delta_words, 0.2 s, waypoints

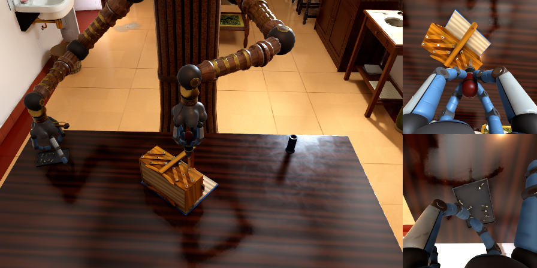R -716 1169 1211, 1 100 1, -73 1 -68, 10, tips 0 -15 163, 146 0 158, 0 15 163, -146 0 157. L -33 887 974, -2 100 0, 72 1 70, 28, tips 0 23 178, 23 -1 177, 0 -24 178, -24 0 178. Base. Camera 1982, 1 66 75, 100 -2 0

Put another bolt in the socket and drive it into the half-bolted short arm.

R right 0t500500500i500500500m500500499r501500500 L right 0 close 15t497473483i464501475m498542469r541498471 B500500500
